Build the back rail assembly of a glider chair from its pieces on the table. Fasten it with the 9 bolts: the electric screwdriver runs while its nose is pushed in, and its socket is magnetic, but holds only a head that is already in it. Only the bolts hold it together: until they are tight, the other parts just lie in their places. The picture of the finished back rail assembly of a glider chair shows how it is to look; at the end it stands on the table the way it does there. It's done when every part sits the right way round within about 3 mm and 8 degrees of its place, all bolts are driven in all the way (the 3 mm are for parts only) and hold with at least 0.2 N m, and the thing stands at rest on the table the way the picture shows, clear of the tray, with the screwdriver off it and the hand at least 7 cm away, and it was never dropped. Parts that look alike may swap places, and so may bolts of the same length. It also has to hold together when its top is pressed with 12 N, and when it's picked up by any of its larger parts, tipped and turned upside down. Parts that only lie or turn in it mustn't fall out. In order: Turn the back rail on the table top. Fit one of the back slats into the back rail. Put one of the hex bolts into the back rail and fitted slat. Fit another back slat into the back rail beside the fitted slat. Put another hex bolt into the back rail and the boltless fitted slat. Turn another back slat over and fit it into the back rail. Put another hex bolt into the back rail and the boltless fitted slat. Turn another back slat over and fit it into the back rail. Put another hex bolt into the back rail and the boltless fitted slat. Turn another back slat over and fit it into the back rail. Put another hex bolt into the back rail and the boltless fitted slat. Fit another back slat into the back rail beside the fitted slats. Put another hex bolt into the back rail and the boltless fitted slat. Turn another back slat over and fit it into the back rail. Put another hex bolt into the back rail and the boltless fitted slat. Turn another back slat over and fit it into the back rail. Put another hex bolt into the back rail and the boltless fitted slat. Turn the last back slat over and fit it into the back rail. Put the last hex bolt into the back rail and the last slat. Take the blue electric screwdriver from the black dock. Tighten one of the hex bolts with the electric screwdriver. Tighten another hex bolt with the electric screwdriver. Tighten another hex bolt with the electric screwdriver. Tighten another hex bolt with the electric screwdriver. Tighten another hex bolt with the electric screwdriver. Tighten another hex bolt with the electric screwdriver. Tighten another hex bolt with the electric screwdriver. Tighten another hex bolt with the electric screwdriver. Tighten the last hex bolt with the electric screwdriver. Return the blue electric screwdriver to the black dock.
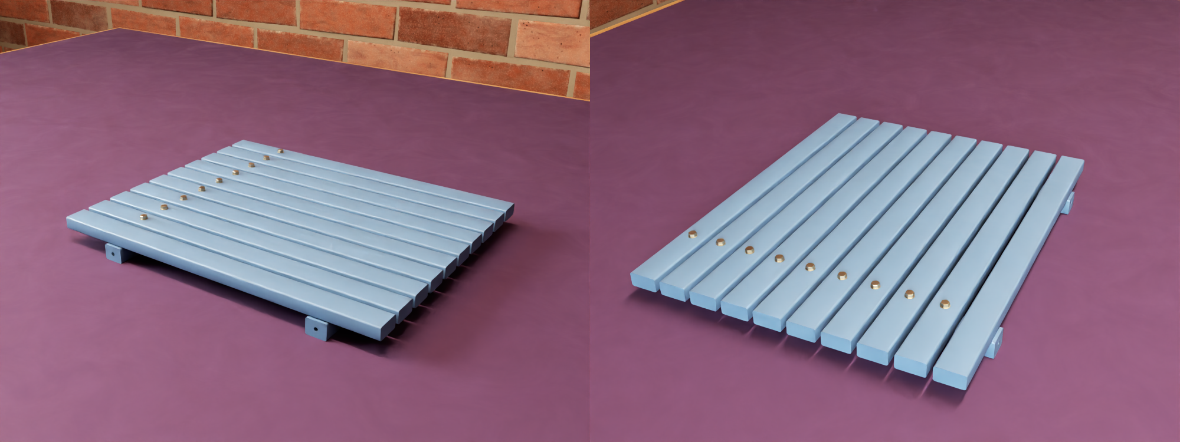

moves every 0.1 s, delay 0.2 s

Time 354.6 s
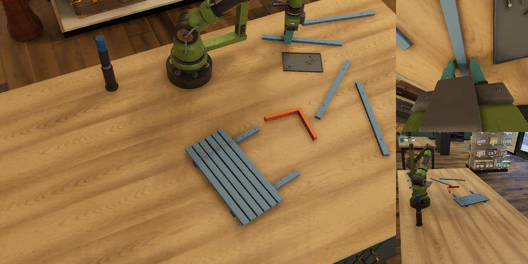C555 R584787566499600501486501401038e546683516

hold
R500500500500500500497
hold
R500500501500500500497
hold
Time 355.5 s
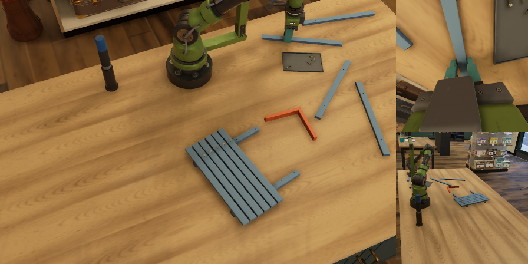C555 R584787566499600501486500401027e546683516

R500500500500500500497
hold
R500500500500500500497
hold
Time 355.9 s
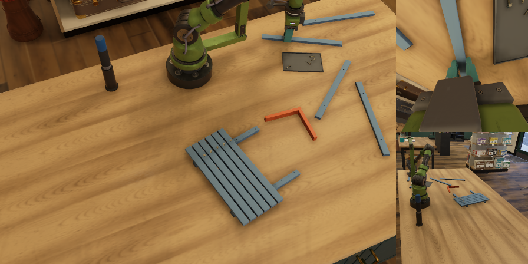C555 R584787566499600500486500401021e546683516

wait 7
R500499500
R500497500
R500493500e497498497
R500486500
R500479499
R498475496
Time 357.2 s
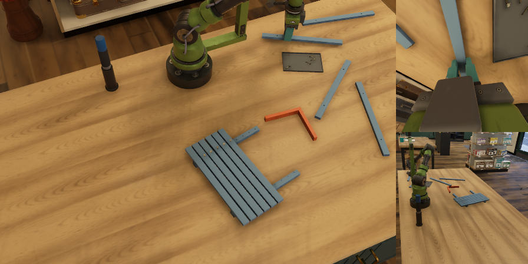C555 R584784566499600500486500401021e545682516

R496474490499502500500
R492478481498504500500
R489483472498505500500
R485489464497507501500
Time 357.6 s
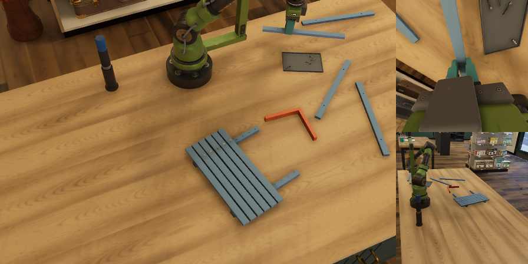C555 R582773561500600499483499401021e537675513

R482494457497508501500e473485485
R481497453497508501500
R481498451497509501500
R481497452496509501500
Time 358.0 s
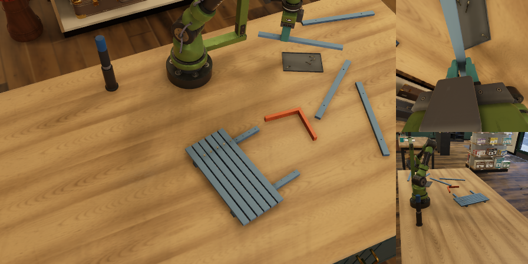C555 R575770543498600495472495404021e525668507

R482497452496509501500
R482498452497509502500
R481499453497509502500
R480500453496509502500
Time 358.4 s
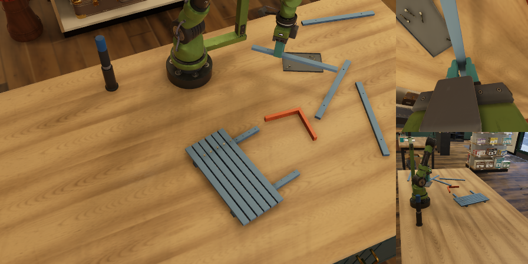C555 R566769521496600491459490409021e512663506

R480500453496509502500
R481500453497509502500
R481501453497509502500
R481501453497509502500
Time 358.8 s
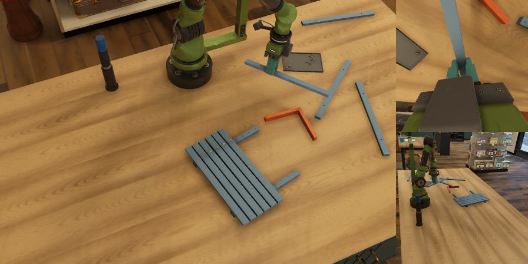C555 R557769500491599488447485417021e504660507

R481501453497509502500
R481501453497509502500
R481501454497508502500
R481501454497509502500e496505482
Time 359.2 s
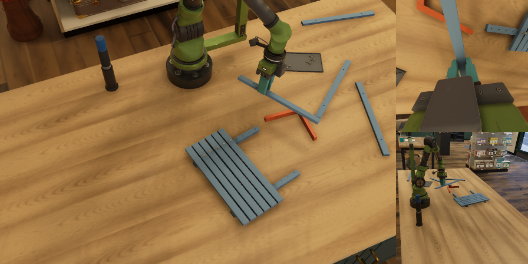C555 R549770479486598486436480426021e501661503

R483501453497509503500
R483501453497509503500
R482501453497509502500
R482504454497508502500
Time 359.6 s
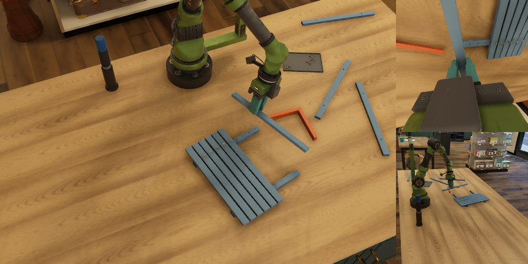C555 R541770458480597484427475436021e500664495

R482507457498508503500
R486509466498506502500
R489510476498504501500
R494509487
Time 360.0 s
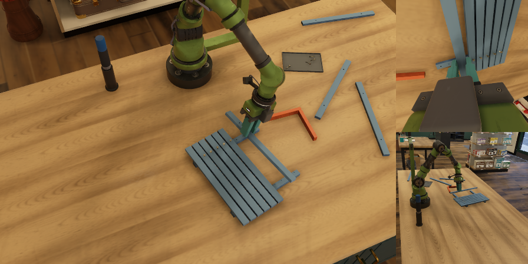C555 R533773440475596484421471445021e500668485

R498507495499501500500
R500504499
hold
R500500500
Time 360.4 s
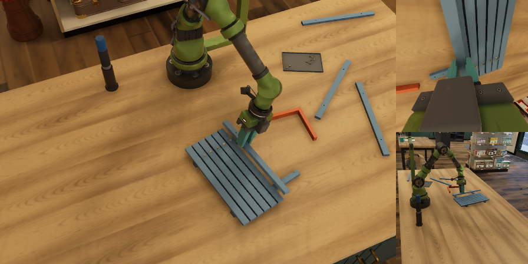C555 R531776436474595484420470448021e501670482

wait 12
R501503501
R503506502
R504508502
R504509502499500499500
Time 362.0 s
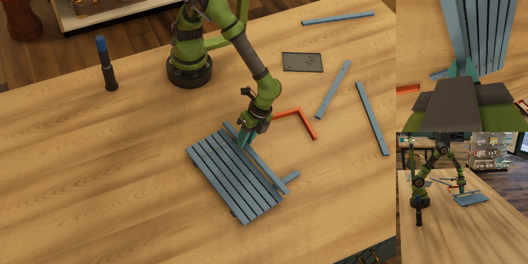C555 R532778437474595484420470448021e501671482

R503508501
R501507501
R500504500
R500502500
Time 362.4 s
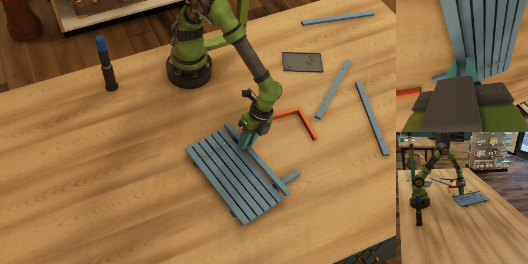C555 R533781437475595483420470448021e503672480

R501501500
R501501500
R500501500
R500502500500500500507
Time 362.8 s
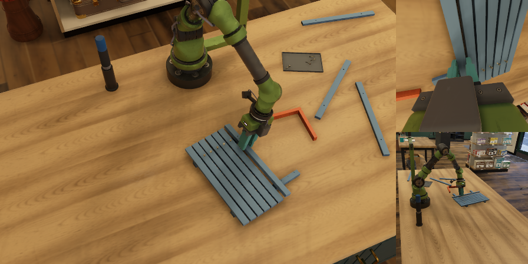C555 R533782437475595483420470448021e503673480

hold
hold
hold
hold
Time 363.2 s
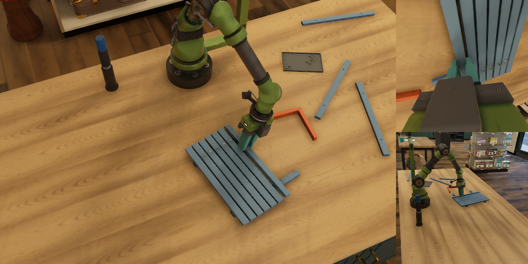C555 R533783437475595483420470448026e503673479

hold
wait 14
R500499500
R500495500
R501491501500500500483
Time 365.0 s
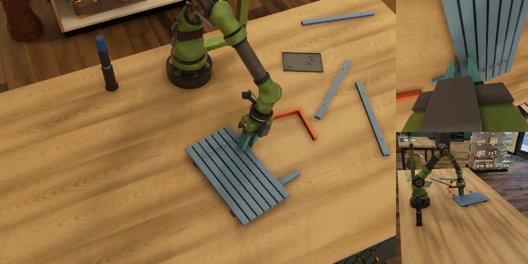C555 R533783437475595483420470448028e503673479

R503487506499502499500
R506485513498506497500
R511485523497510496500
R516488531496513495500
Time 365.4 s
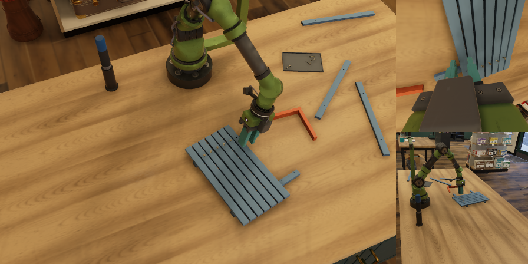C555 R535777440477596483417471452012e502669484

R520492537495516494500
R522495540494518493500
R523497543493519493500e506494518
R524499544493518494500
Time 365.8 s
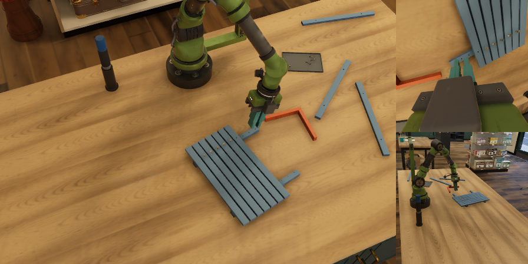C555 R543773456481596480406476475011e504665494

R523500543493518495500
R522500543492518495500
R522500542492518496500
R522500542492518496500
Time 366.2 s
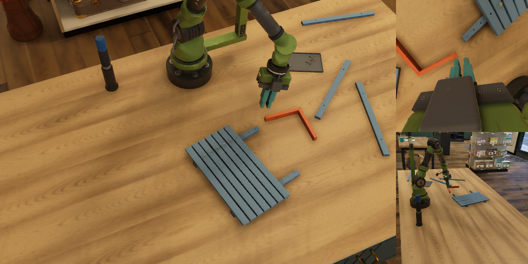C555 R553773475482595473402483504011e510663501

R523501542491517497500
R523502542491517498500
R522502542492517499500
R522502542492517499500
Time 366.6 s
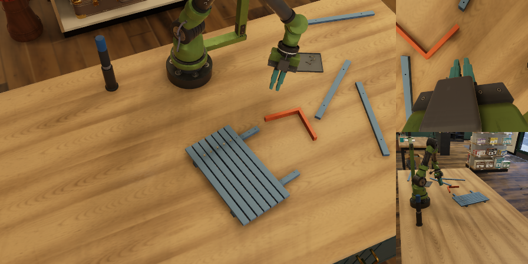C555 R563773494478591466406489532011e521667505

R521503542491517500500
R520504541491516501500
R519505540492515501500e534525516
R517506536493514501500e532529509
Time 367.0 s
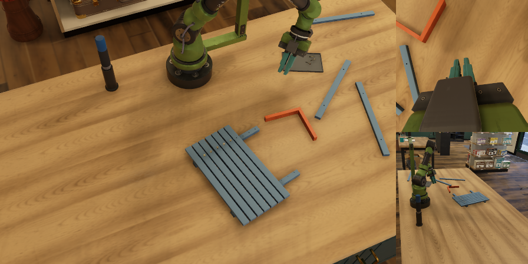C555 R573774513468586460418495556011e537675512

R513508528494511501500e527528505
R510509519496507501500e520523503
R506509510498504501500
R503507504e507510497
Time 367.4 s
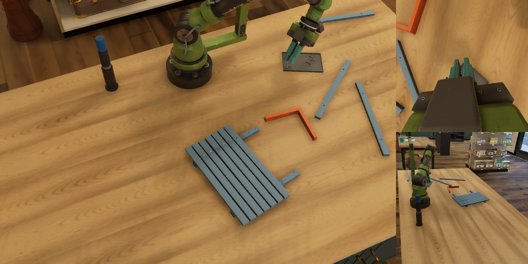C555 R579778526459581459428500570011e549687515

R501503501
hold
hold
hold
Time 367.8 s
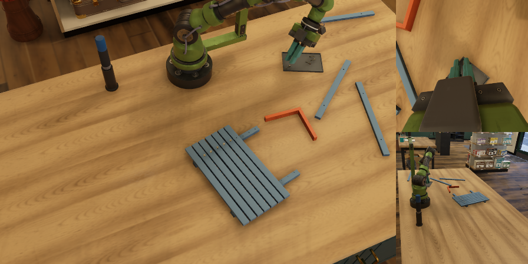C555 R580779527458581459429500571011e551689514

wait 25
R500499500
R500496500
R502491501501498499540
R504487502503495497540
R506485504506491495540
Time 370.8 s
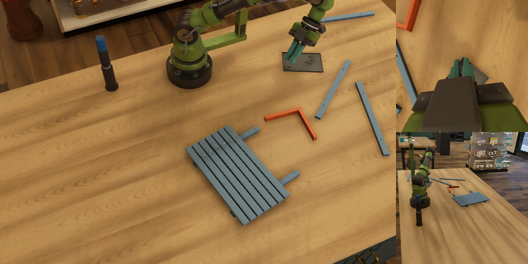C555 R580777527459582459428500570011e550688515

R510486506510486493540
R513489507513482491540
R514493507515480490540
R515494508517478491532
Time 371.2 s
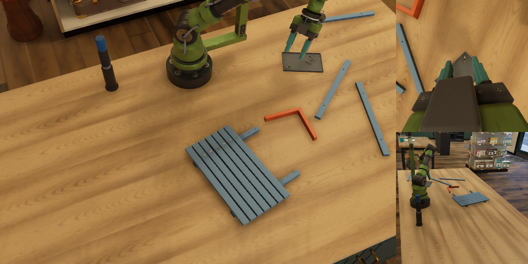C555 R584771530476591465416499554062e543681511

R516494508518478493500e485495475
R515494508518479494500
R513495506516481496500
R510496505513485498500
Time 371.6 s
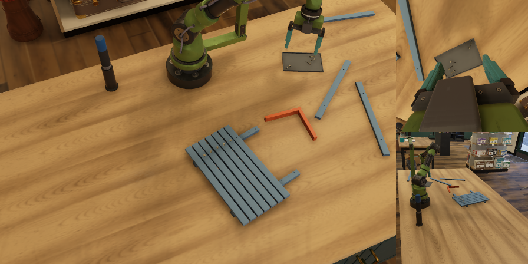C555 R591769533496599486403500523094e536678501

R508497503509490499500
R505498502505495499500
hold
hold
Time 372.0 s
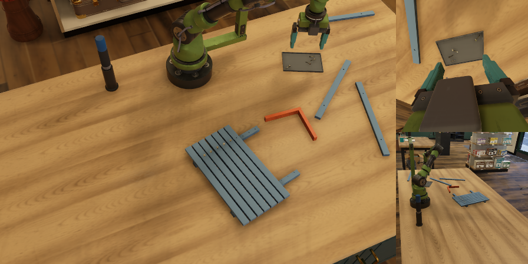C555 R595767535500600500400500506094e535679495

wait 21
R499501499499501500460
R497502499497503501460
R495504498493507501460
R492507496488512502460
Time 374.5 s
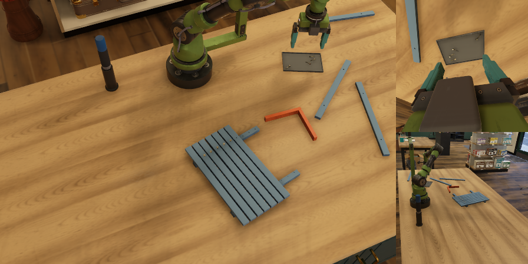C555 R594768534500600499400500508094e535679496

R488510494485516504460
R486513493482520505460
R484513492480523507460e520511524
R484513492480523509470
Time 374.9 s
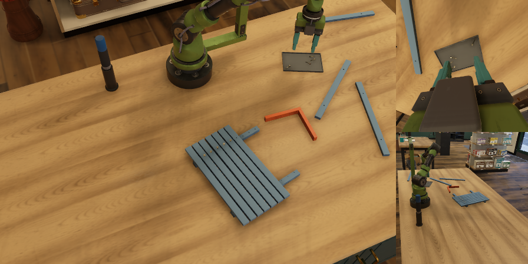C555 R590771532493598481404499528048e539679506

R485513492481522510500
R486511493484519510500e522522514
R489508494488516509500e519523504
R492505496492511507500
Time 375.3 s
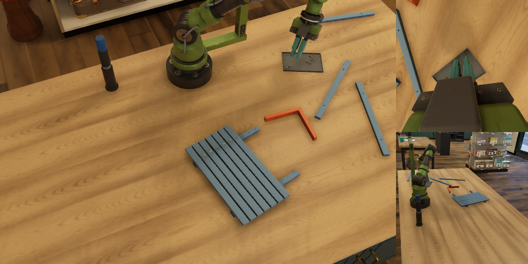C555 R583777529470586459419500559011e549687514

R495503497496506504500e507511500
R498502499498502502500
hold
R500500500
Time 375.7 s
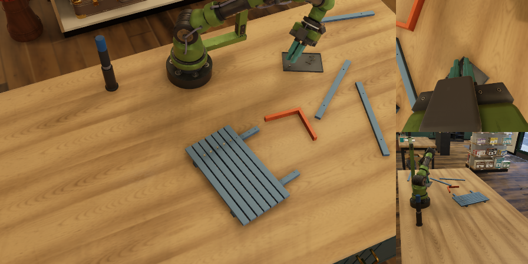C555 R580779527456578456429500571011e553692514

hold
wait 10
R500503500
R500508499
R499511499500499500500
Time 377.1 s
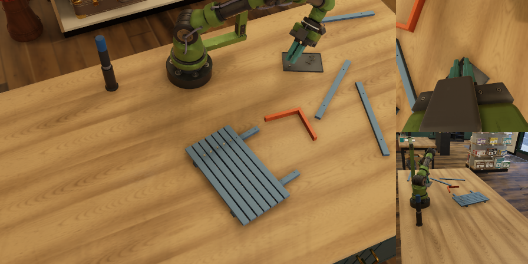C555 R580780527456578455429500570011e553693514

R499512499
R499511500
R499508500
R500505500
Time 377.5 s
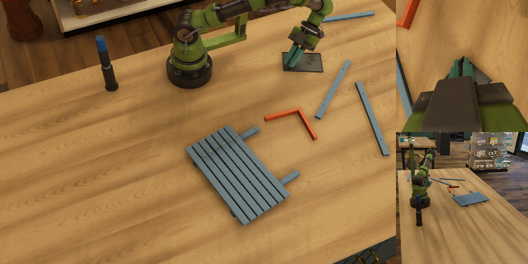C555 R580785527456578455428500570011e555695514

R500503500
hold
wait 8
R500502500501499500496
hold
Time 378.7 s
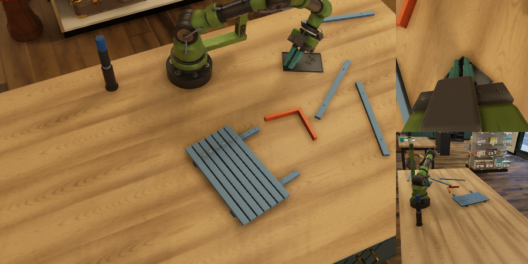C555 R579786527456578455428500570011e555696514

hold
hold
hold
hold
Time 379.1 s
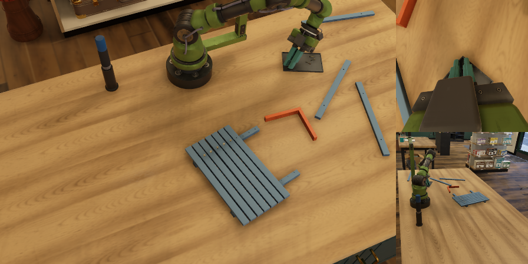C555 R580786527456578455428500569006e555696514

hold
R499501501500500500497
hold
hold
R500502500501500500507
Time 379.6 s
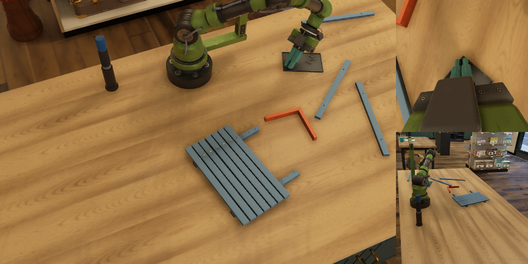C555 R580786527456578454428500569006e555696514

hold
hold
hold
hold
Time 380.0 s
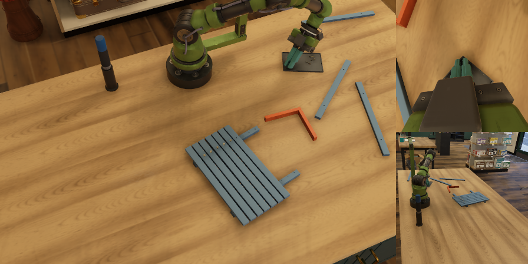C555 R580786527456578455428500569006e555696514

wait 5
R500501500500500500490
R500499500
R500495500
R500488500501499499500
R499482498501497499500
R496481493503493498500e486481490
R493482486505487497500
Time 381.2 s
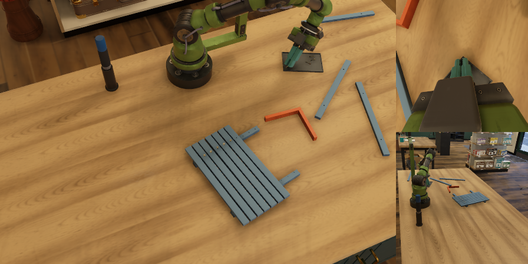C555 R579782527458579455427500568006e552692514

R490486478508480495500
R486491473511475494500
R483494471513472494500e451468469
R482496470514470495500
